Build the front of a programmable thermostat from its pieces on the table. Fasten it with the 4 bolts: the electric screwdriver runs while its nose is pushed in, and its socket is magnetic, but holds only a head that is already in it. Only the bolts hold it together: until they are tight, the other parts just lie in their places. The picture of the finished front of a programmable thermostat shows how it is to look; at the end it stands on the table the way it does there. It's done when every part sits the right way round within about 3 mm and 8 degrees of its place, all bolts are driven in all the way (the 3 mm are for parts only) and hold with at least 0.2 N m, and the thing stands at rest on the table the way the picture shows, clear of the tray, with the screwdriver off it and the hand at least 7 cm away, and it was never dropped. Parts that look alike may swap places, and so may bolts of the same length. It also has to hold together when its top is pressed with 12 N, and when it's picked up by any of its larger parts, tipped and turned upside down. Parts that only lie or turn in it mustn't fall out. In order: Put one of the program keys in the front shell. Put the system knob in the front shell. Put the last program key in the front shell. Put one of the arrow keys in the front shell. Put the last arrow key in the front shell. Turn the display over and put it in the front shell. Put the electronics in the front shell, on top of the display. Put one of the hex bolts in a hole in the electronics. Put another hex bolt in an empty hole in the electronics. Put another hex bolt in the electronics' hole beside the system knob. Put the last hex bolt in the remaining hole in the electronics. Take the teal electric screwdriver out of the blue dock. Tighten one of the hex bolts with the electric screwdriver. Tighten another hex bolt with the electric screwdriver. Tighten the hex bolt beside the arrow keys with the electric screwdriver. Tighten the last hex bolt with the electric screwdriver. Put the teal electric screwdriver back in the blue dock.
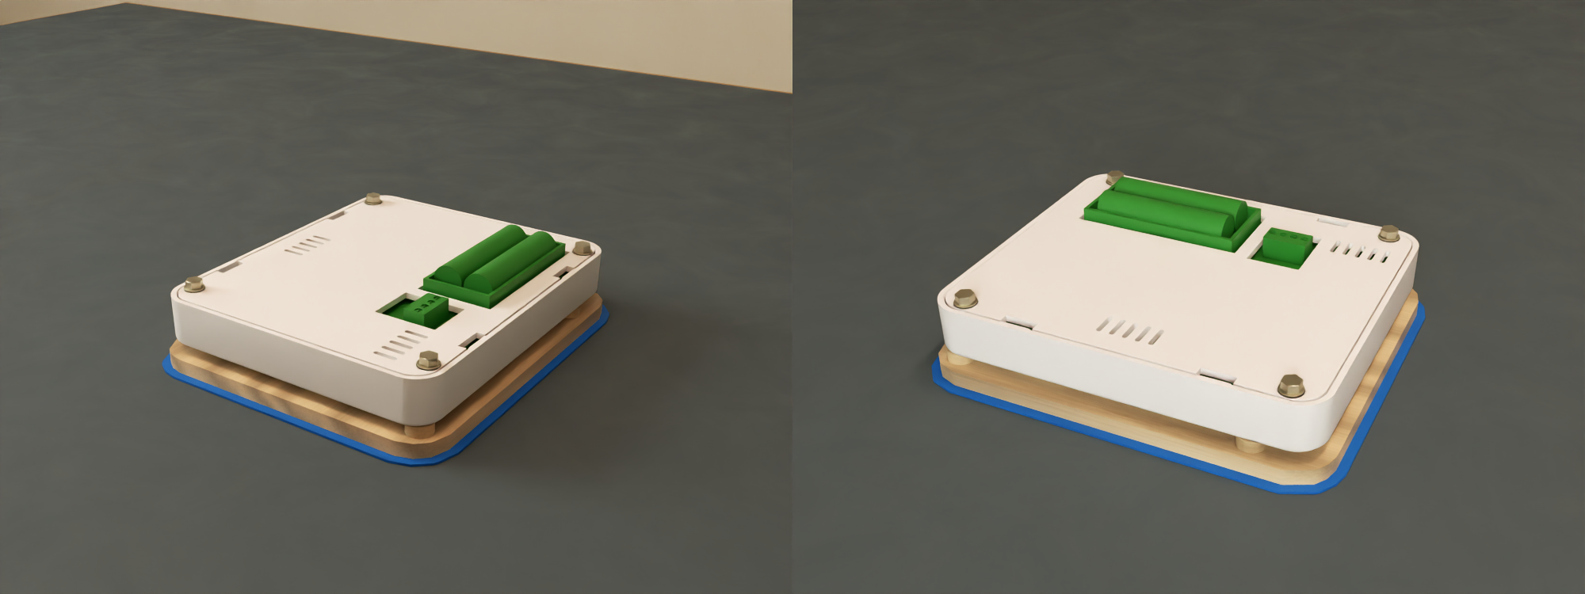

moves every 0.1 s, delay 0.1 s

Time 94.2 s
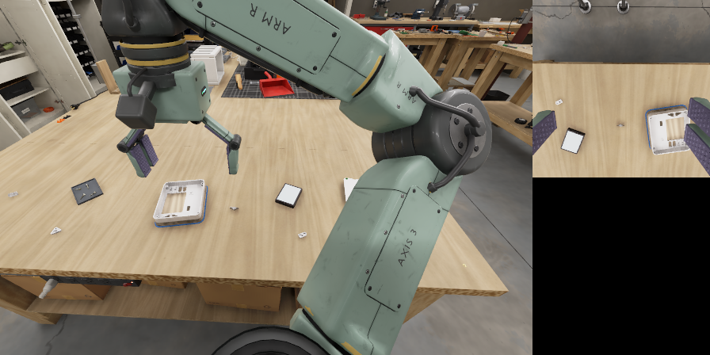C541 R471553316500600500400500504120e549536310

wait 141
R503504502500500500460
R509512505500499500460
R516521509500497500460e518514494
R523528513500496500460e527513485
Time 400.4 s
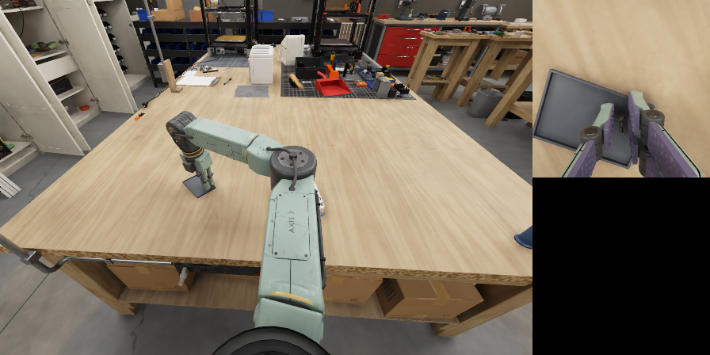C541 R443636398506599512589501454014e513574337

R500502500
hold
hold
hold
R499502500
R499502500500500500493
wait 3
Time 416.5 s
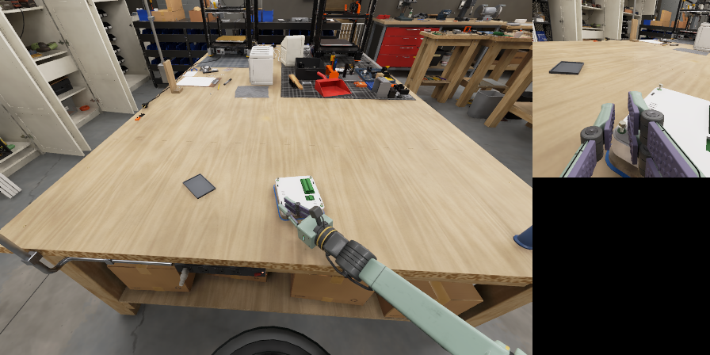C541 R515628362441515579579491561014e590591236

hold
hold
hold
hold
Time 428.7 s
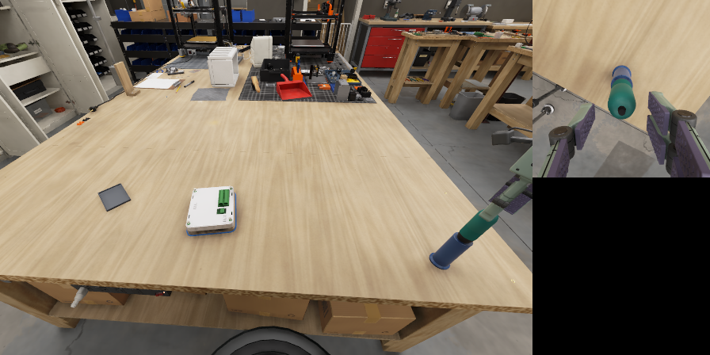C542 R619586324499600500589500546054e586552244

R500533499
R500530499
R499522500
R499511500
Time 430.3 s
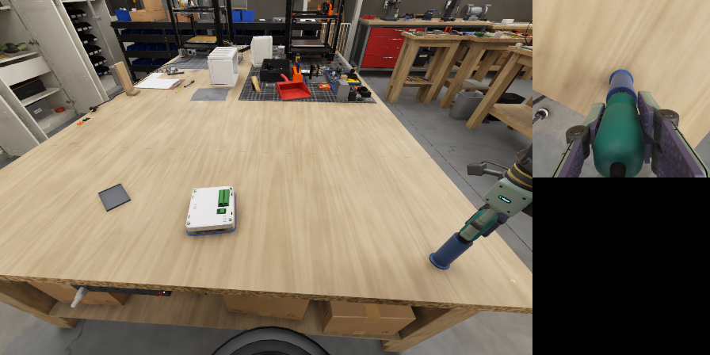C542 R619603324500600501589500546033e589560240

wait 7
R499496500
R499490500
R499482501
R500476501
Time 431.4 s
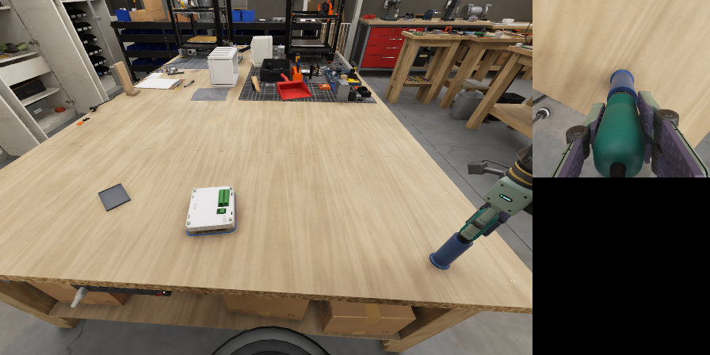C542 R618602324499600500589500546033e588559241

R501471501
R501465500
R501461500
R501461500
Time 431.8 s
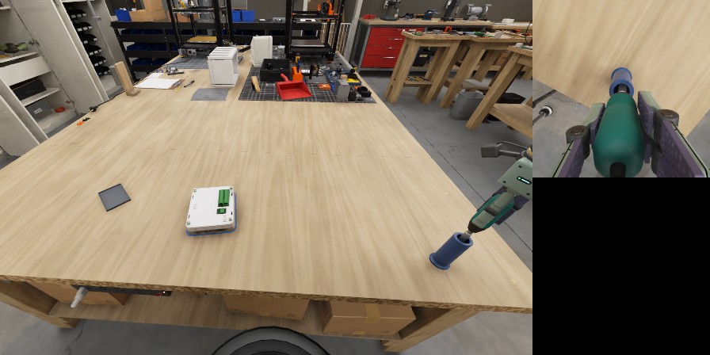C542 R619590325499600501589500546033e587554243

R500465501
R499473501
R500482500
R500491500
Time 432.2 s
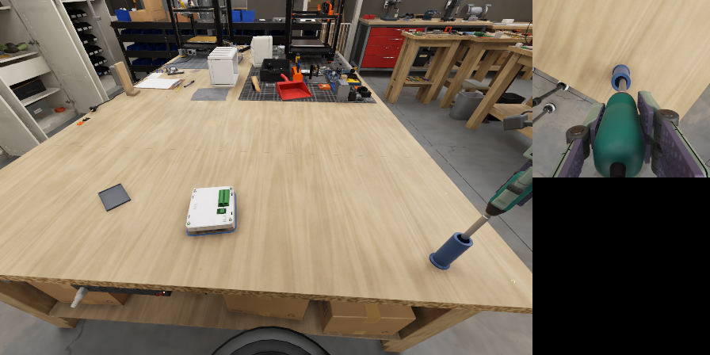C542 R619577325500600500589500546033e585547247

hold
hold
hold
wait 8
R493499502
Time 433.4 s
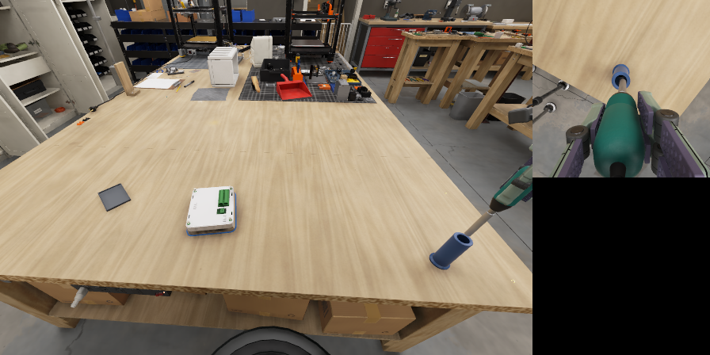C542 R619574325500600500589500546033e584546248

R482498506500500501500
R469498512
R458500517500500502500
R453502519
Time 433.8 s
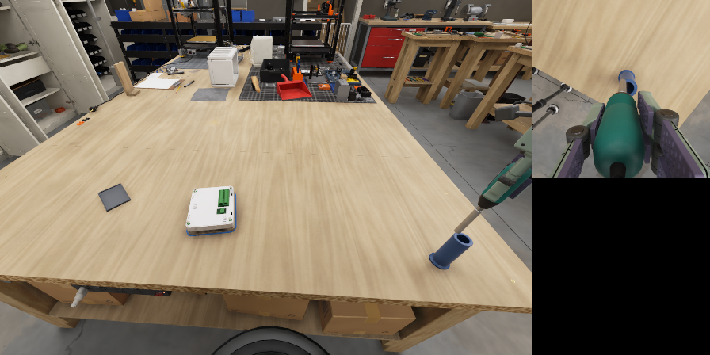C542 R612573327499600501589501546033e584545248

R451502519
R452502519501500501500
R452503519
R452503519
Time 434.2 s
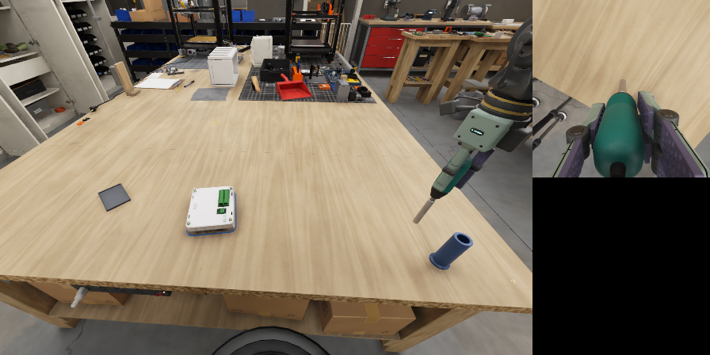C542 R591575335498600501589502546033e584544250

R450503520e499499520
R448503522
R452503521
R453503520e495500527
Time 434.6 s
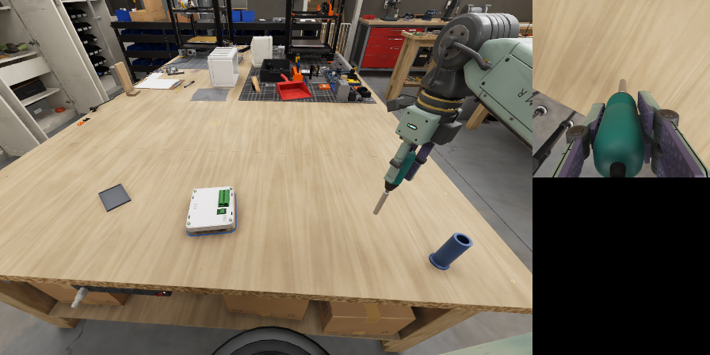C542 R570577344498600501589502546033e583544258

R452503520
R450504521
R451504519
R450503519
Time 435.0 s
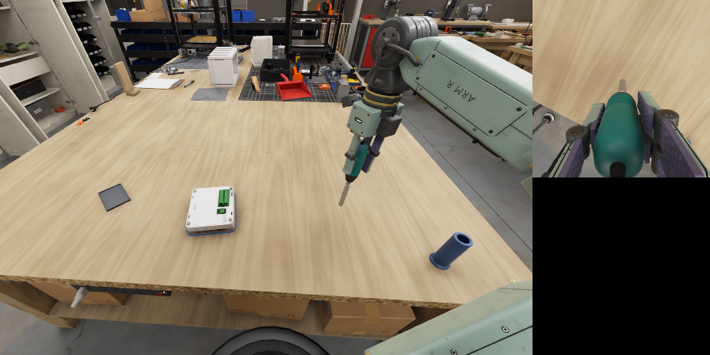C542 R550578353497600501589502546033e580542270

R451502519
R453501520
R452501520
R451502520e481505538
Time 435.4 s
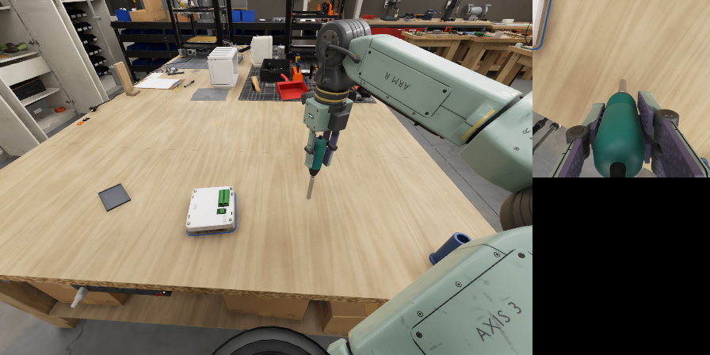C542 R528580361497600500589502546033e573539284

R450502520e480511541
R451502519
R451503518
R452503518
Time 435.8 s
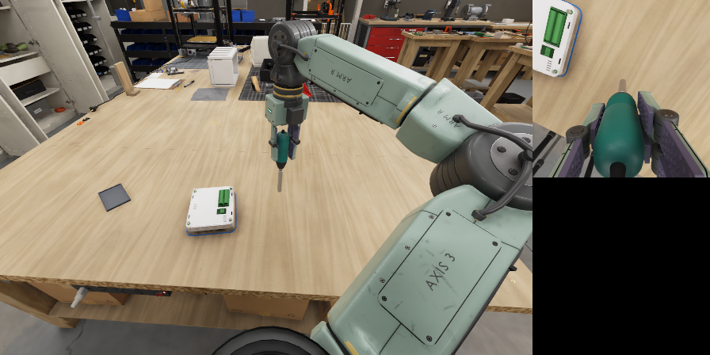C542 R507581369497600500589502546033e563541300

R452504519
R452505520
R452505520
R454506519
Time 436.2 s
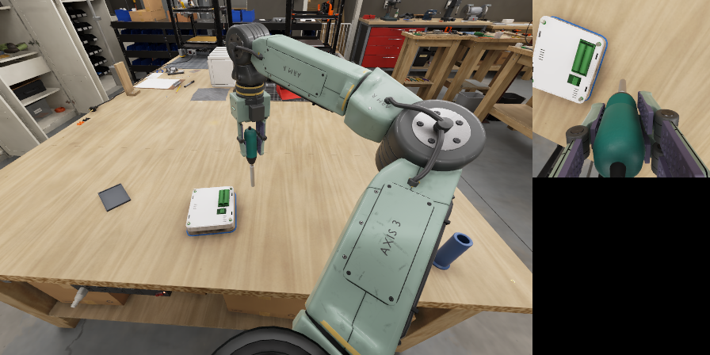C542 R489583376497600500589502546033e549541313

R458508517
R468512512
R483515507
R494513503
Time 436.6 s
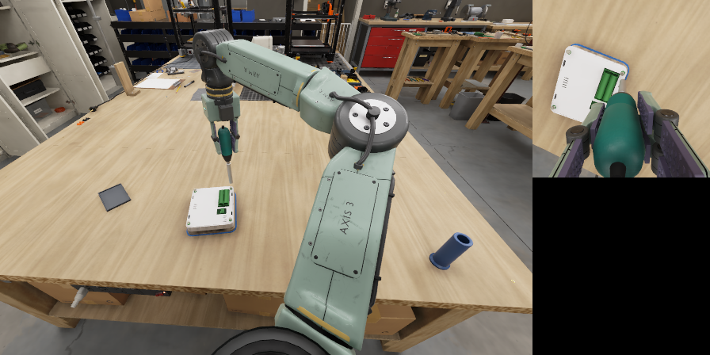C542 R469587384498600500589502546033e535543323

hold
hold
hold
hold
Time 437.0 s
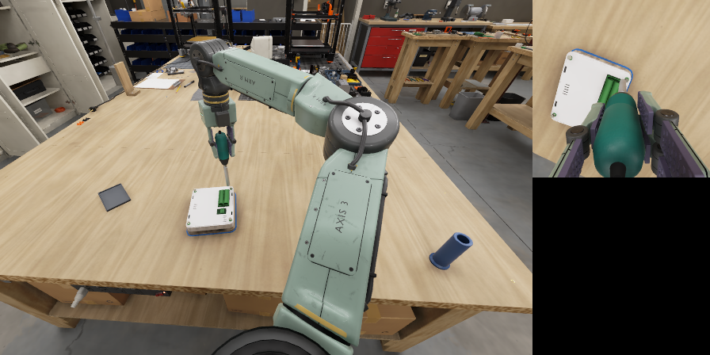C542 R467591385497600501589502546033e534544324

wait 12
R501500501
R502502501
R502504502
R503504502
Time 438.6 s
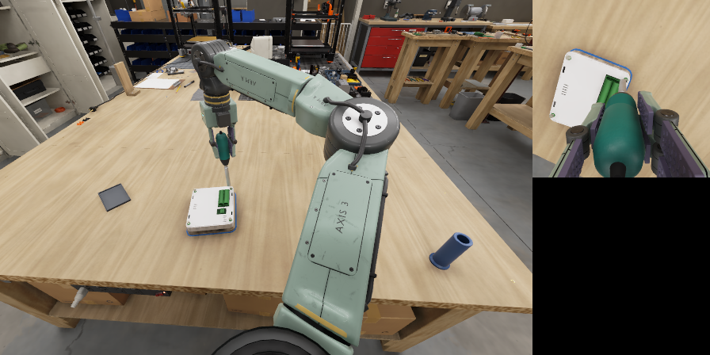C542 R468592385497600501589502546033e535545324

R503503502
R503503502
R501503501
R500503500
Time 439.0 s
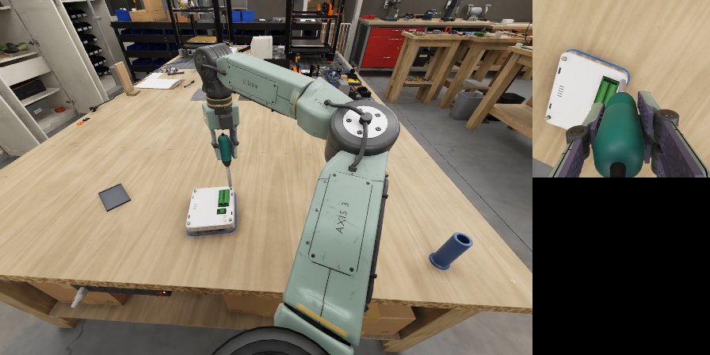C542 R469594386497600501589502546033e535546324

R499503498
R500504499
R501504500
R501504500
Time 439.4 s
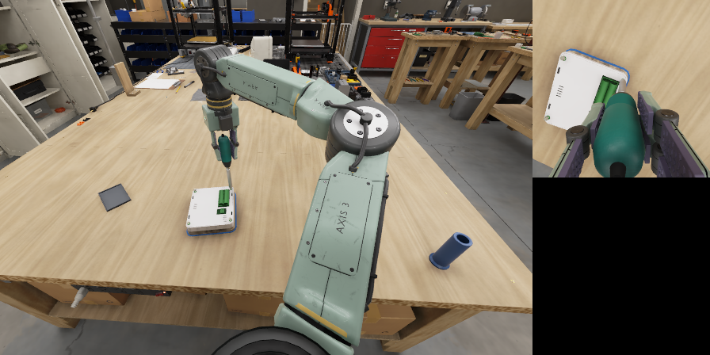C541 R469594386497600501589502546033e535546324

R500505500
R499505500
R499504499
R499505499
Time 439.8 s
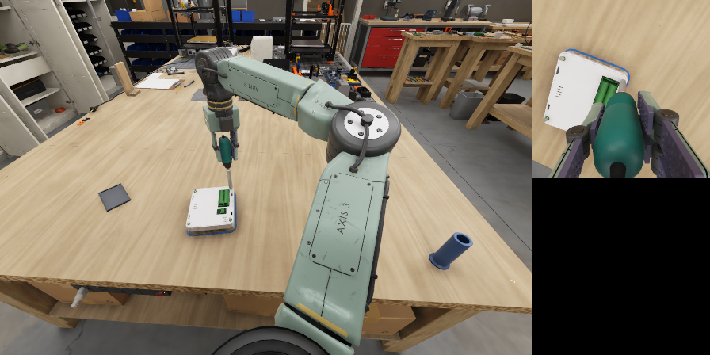C541 R469595386497600501589502546033e536546324

R500505500
R500505500
hold
hold
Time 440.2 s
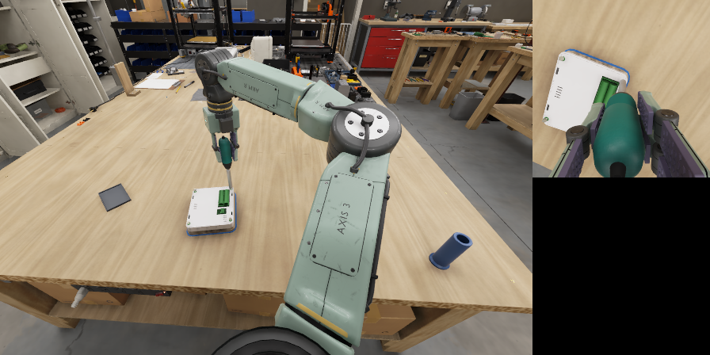C541 R469595386497600501589502546033e536546324

R500505500
hold
hold
R500505500
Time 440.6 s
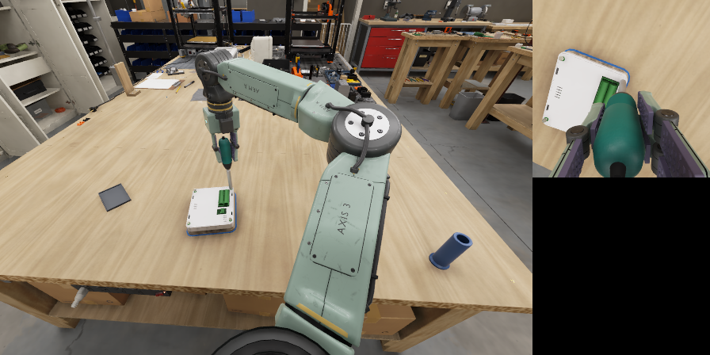C541 R469596386497600501589502546033e536547324

hold
R499505500
R499505500
R499505500
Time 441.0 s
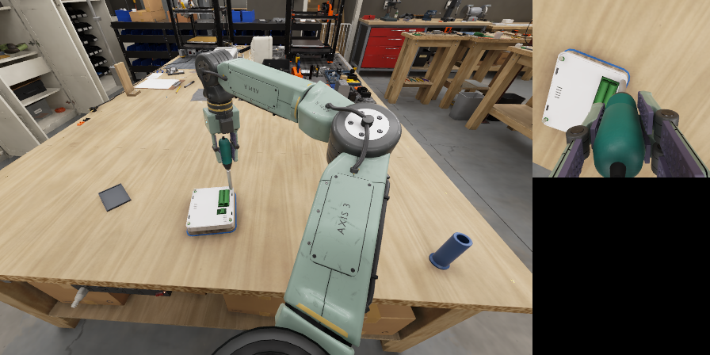C541 R469596386497600501589502546033e536547324

hold
R500505501
hold
hold
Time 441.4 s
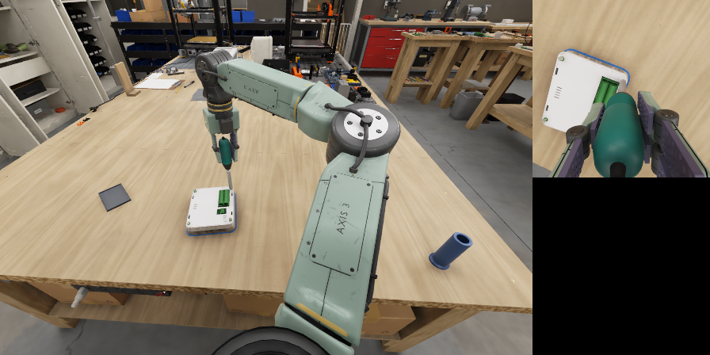C541 R469596386497600501589502546033e536547324

R500506500
hold
hold
hold
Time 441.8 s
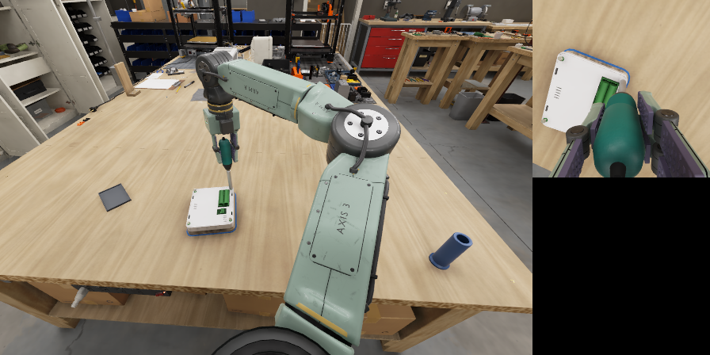C541 R469597386497600501589502546033e536547324

R500505500
hold
R500506500
hold
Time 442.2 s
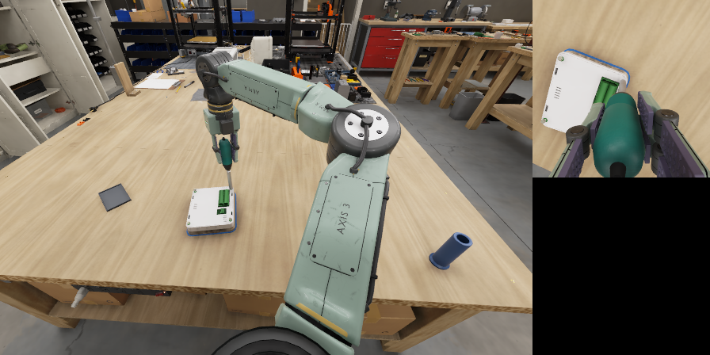C541 R469597386497600501589502546033e536547324

hold
hold
hold
hold
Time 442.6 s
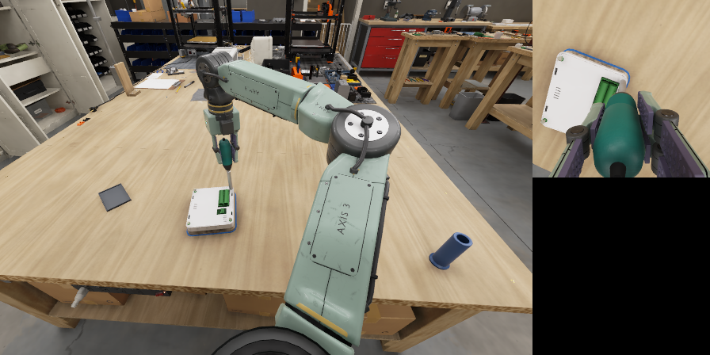C541 R469597386497600501589502546033e536547324

hold
hold
hold
hold
